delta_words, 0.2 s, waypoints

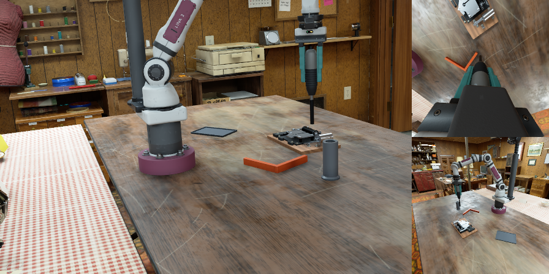R 283 204 1390, 0 100 -1, 95 0 -32, 32. Camera 450, -2 25 97, 100 7 0

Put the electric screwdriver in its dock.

R right 7 up 7 near 43 cw 7 close 32
